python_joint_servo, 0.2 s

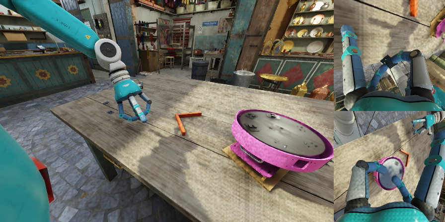R joints 52 52 -37 109 106 -77 33, 405 -123 266, -15 68 -72, 92 37 16, 20, tips 0 -17 111, 96 0 109, 0 17 111, -96 0 108. L joints 63 89 -96 119 -63 36 -6, 330 314 101, 0 -53 -85, 91 -36 22, 16, tips 0 15 111, 88 0 116, 0 -15 111, -84 0 118. Torso joints 465. Base. Head 38 32. Camera 147 56 320, 66 53 -53, 62 -78 0
right.servo_j([0.901, 0.914, -0.650, 1.903, 1.858, -1.344, 0.571])
right.gripper.move(0.020)
right.move_thumb(0.000, -0.017, 0.111)
right.move_index(0.096, 0.000, 0.109)
right.move_middle(0.000, 0.017, 0.111)
right.move_ring(-0.096, 0.000, 0.108)
left.servo_j([1.101, 1.556, -1.673, 2.074, -1.107, 0.622, -0.113])
left.gripper.move(0.016)
left.move_thumb(0.000, 0.015, 0.111)
left.move_index(0.088, 0.000, 0.116)
left.move_middle(0.000, -0.015, 0.111)
left.move_ring(-0.084, 0.000, 0.118)
torso.move(0.465)
base.move(0.000, 0.000, 0.000)
head.move(0.671, 0.559)

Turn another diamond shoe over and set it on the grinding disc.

right.servo_j([0.816, 0.821, -0.602, 1.841, 1.896, -1.264, 0.353])
right.gripper.move(0.025)
right.move_thumb(0.000, -0.020, 0.111)
right.move_index(0.097, 0.000, 0.109)
right.move_middle(0.000, 0.020, 0.111)
left.servo_j([1.127, 1.523, -1.666, 2.073, -0.847, 0.586, -0.099])
left.gripper.move(0.001)
left.move_thumb(0.000, 0.012, 0.109)
left.move_middle(0.000, -0.010, 0.108)
left.move_ring(-0.088, 0.000, 0.115)
torso.move(0.462)
